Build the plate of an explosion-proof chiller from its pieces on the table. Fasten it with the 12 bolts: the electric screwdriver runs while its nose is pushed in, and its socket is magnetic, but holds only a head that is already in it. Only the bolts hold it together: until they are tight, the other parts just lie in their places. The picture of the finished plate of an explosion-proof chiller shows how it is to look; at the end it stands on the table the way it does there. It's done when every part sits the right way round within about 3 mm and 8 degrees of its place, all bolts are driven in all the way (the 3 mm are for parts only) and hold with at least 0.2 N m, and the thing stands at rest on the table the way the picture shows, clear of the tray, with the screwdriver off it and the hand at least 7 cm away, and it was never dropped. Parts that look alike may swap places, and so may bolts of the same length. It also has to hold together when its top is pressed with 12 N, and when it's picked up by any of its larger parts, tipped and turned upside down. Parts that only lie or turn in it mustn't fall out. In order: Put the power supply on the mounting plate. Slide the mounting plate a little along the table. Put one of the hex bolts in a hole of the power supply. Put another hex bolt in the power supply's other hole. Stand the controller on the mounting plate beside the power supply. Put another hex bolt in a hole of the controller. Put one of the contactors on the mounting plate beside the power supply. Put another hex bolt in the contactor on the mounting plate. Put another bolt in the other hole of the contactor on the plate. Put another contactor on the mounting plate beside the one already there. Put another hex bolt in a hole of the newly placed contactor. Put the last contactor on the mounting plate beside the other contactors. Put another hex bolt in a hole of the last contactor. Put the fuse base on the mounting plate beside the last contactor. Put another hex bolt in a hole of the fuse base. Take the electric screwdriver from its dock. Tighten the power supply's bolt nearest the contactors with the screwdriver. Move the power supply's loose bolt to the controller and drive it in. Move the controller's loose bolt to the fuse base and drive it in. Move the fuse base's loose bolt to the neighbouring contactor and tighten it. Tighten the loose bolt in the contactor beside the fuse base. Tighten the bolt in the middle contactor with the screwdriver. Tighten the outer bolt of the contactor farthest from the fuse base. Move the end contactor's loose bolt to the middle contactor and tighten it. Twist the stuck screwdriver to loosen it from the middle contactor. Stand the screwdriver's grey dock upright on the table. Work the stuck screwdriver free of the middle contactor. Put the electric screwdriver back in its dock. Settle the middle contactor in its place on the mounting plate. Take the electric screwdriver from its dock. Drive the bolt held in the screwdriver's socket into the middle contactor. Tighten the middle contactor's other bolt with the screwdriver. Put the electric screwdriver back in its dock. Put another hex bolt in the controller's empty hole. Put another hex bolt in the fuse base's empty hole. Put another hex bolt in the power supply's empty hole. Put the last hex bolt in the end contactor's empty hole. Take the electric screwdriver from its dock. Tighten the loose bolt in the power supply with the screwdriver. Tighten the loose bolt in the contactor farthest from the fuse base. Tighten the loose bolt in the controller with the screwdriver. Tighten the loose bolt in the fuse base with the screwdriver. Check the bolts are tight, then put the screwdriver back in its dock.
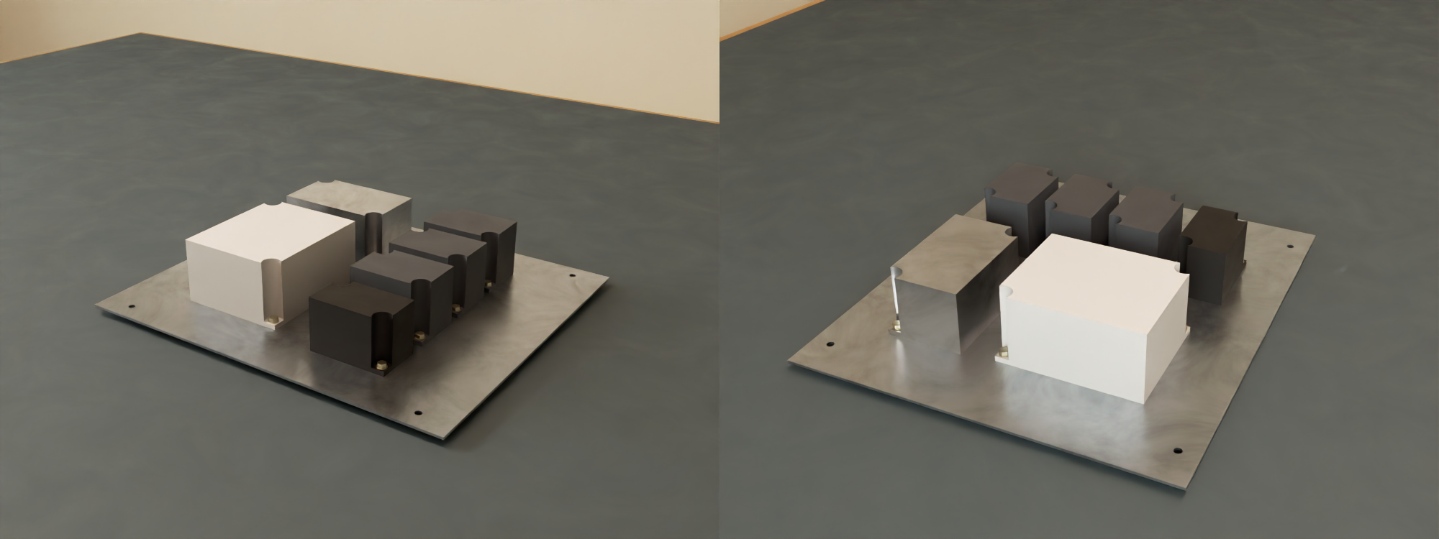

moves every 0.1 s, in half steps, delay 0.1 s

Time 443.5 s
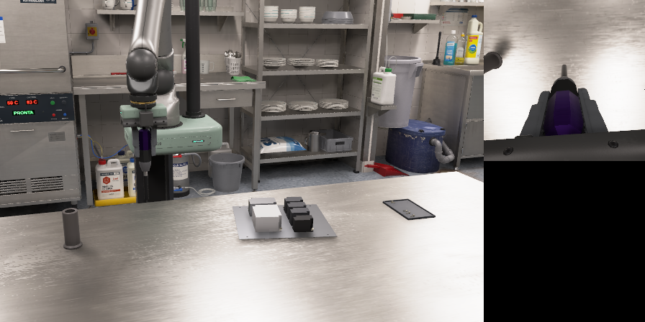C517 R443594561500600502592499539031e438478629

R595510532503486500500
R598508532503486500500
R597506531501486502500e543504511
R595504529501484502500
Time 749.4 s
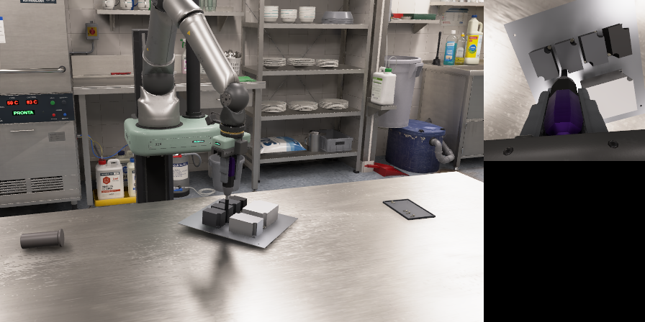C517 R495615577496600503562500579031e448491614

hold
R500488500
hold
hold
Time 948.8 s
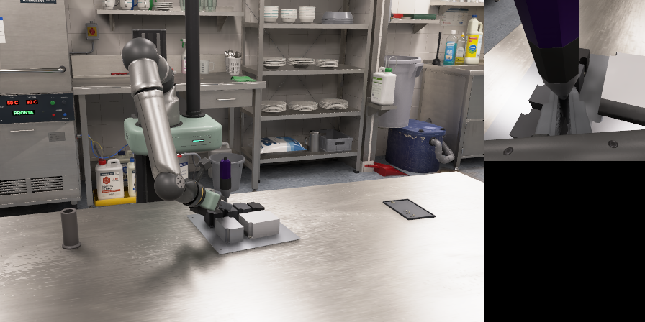C517 R493637577561550562572499430010e433533587

hold
hold
hold
hold
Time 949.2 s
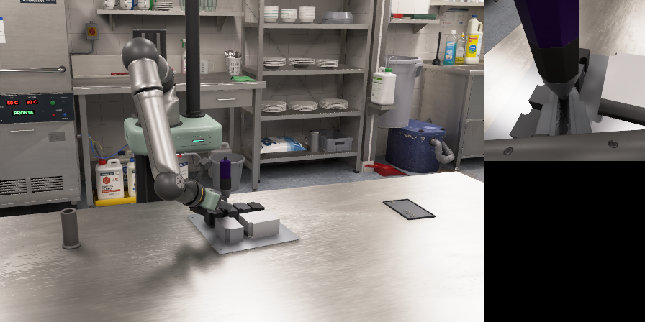C517 R493637577561550562571499430010e433533587

hold
hold
hold
hold
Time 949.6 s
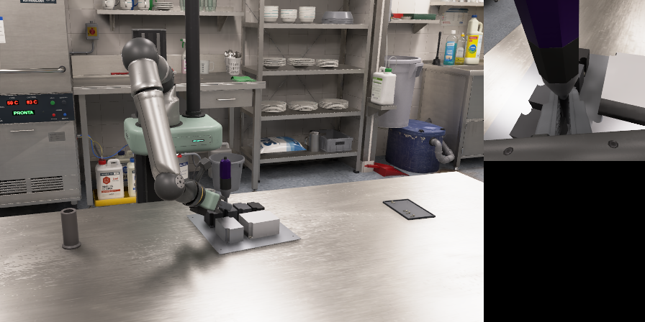C517 R493637577561550562572499430010e433533587

hold
hold
hold
hold
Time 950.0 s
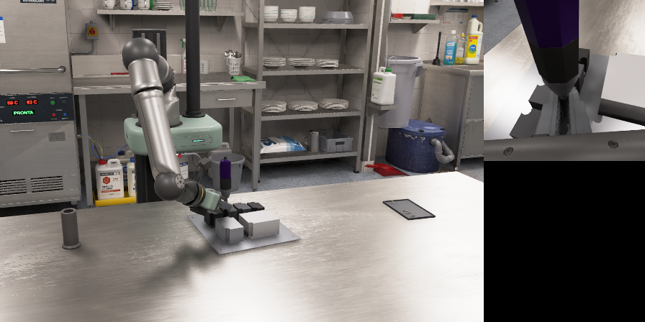C517 R493637577561550562571499430010e432533587

hold
hold
hold
hold
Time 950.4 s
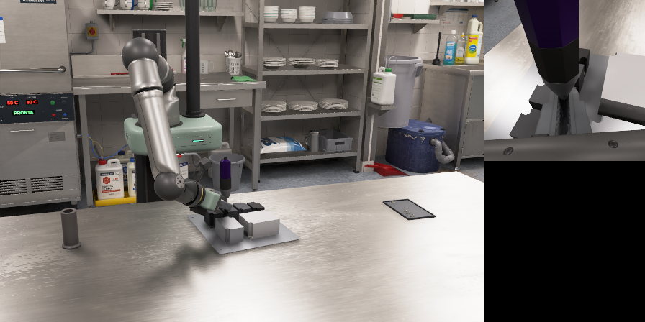C517 R493637577561550562571499430010e433533587

R500500500500500500524
hold
hold
R500500500
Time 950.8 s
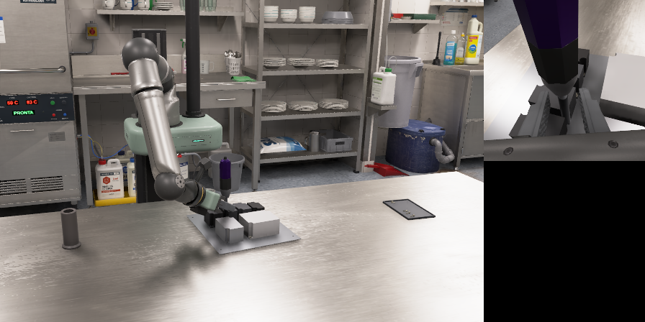C517 R493637577561550561571499430034e432533587

R499498498
R495496494
R488492489
R481486484
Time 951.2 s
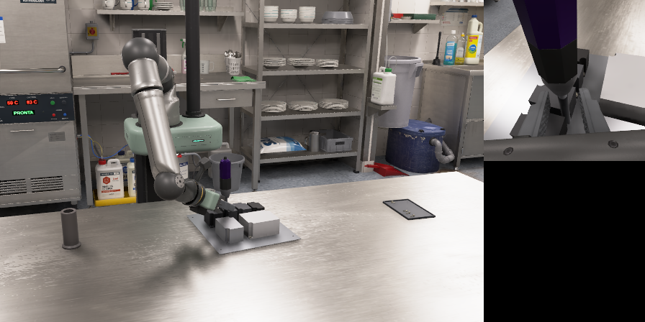C517 R492637576561550562571499430034e432533587

R476482478499500498500
R471480472
R470476470
R472466474497496500500
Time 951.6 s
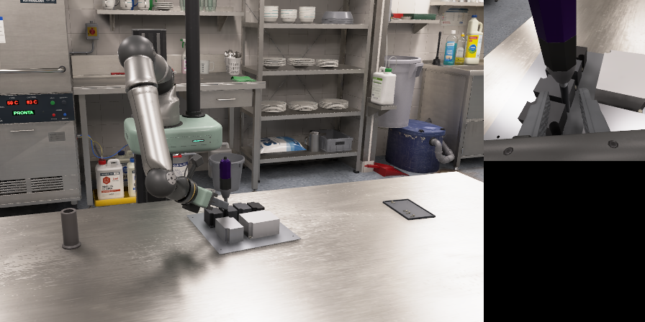C517 R487633572561550561571498430034e430531587

R479454481496490501500
R485440492492480506500
R490426498489472509500
R497414505485466510500
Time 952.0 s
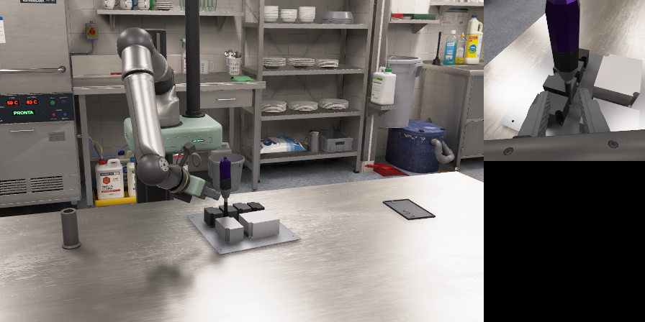C517 R482623568555554564577497436034e430525589

R499410511483462511540
R502408512482460510540
R504406507481462508531
R501404504480462507500
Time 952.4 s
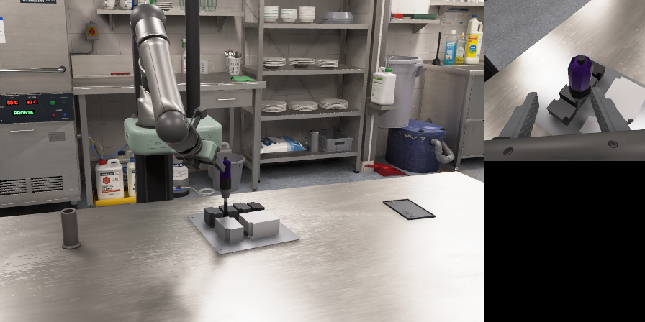C517 R482603569532566568592497460074e438509597

R501404504481460505500
R501404504480460504500
R502404506479460502500
R504406507480460501500
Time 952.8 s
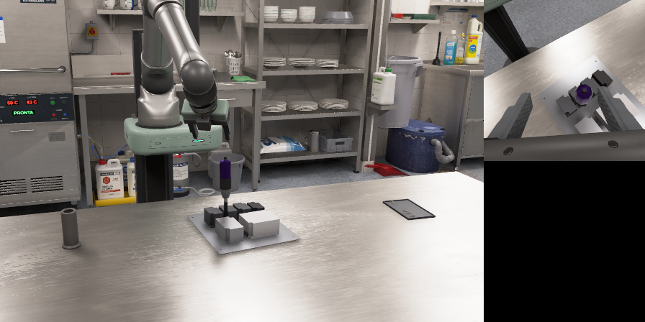C517 R483581571509577563599497490076e443496608

R504418505479458500500
R505446503477456498500
R507480505476454494500
R508520504474450491500
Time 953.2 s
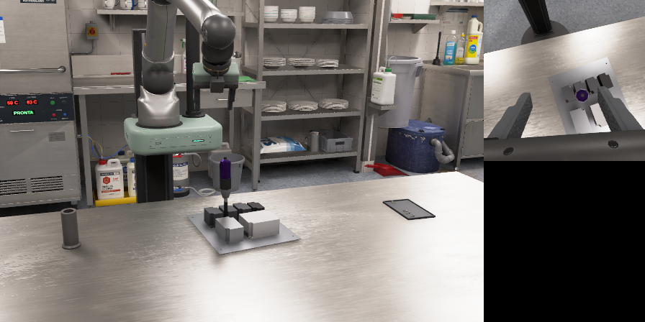C517 R484563572491587548597498523076e446486619

R508546504473446489500
R511560504474444485500
R514564504476444481500e485482523
R515564503476444478500
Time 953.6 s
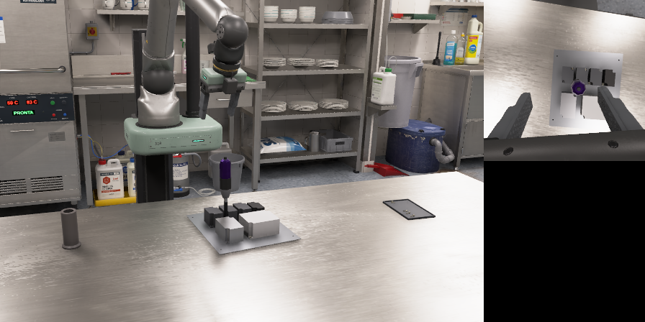C517 R486571574484596524580498560076e446480627

R515562503478446477500
R515558503483450477500
R514548504489458481500
R510534505493472485500
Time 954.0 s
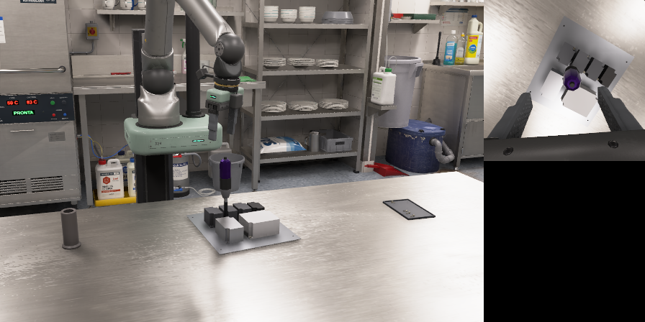C517 R490586576496600503544499590076e441478629

R505520503495484491500
R501508502496492495500
hold
hold
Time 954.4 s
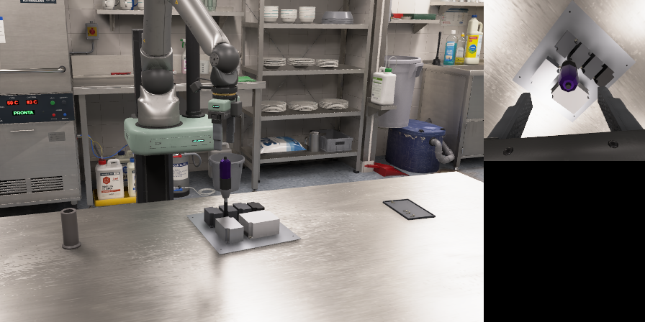C517 R491590577502600499533500594076e440478629

hold
hold
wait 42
R500502500502500499484
R500506500503496500500
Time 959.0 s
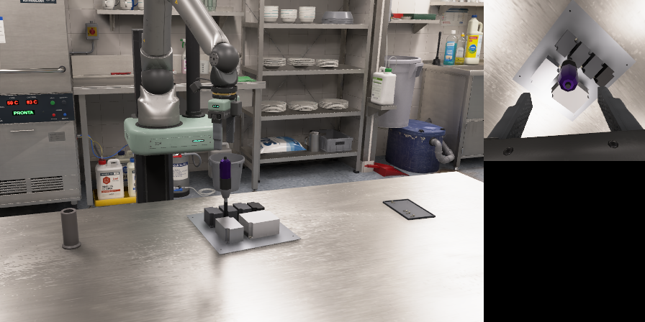C517 R491590577502600499533500594075e440478629

R501510502503490500500
R503516503502482499500
R501522502502476499500
R504526502502474499500
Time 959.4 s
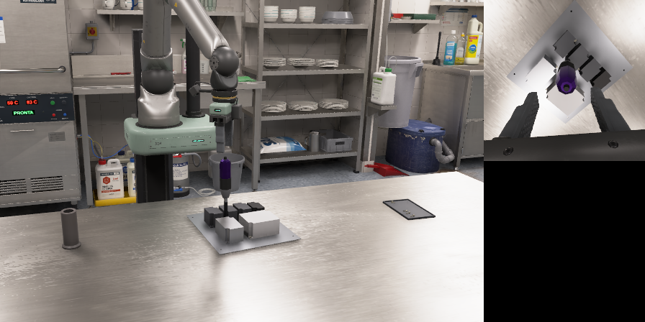C517 R491593578503600501523498597060e440479627

R504524502502476499500
R503518503503482500500
R501512502503486500500
hold
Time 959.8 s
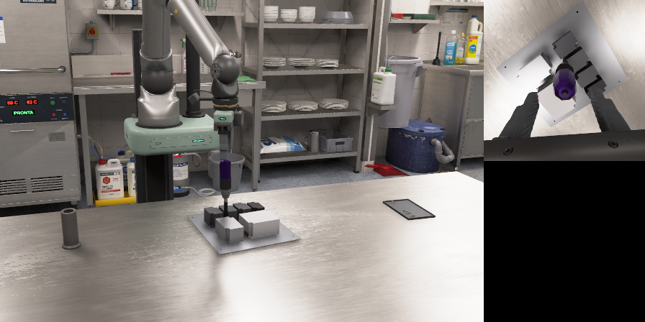C517 R491598578503600504507496600060e439482623

R498502501
hold
hold
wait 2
R500502500500500500486
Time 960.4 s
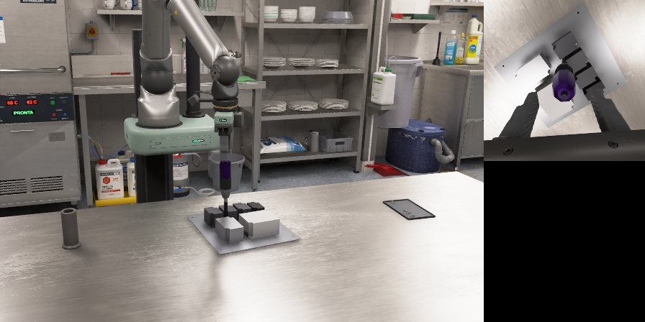C517 R491598578503600504505496600060e439482623

R500508500
R500516500
R500522500
R500530500
